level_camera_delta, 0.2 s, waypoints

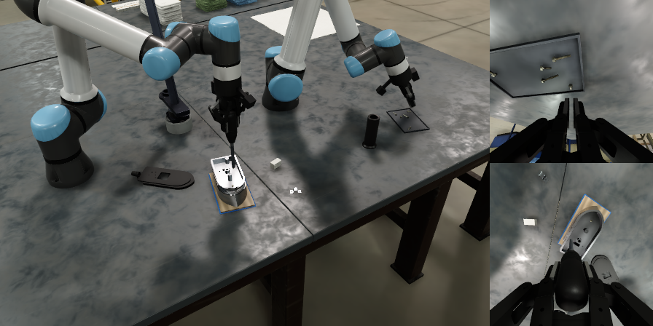R -76 651 1018, -2 100 -1, -71 -2 -70, 35. L 580 813 1365, 47 88 0, 0 0 100, 6. Camera 865, -3 62 78, 100 5 0

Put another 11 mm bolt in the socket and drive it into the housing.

R497501499501500500465 L500500500500500500502
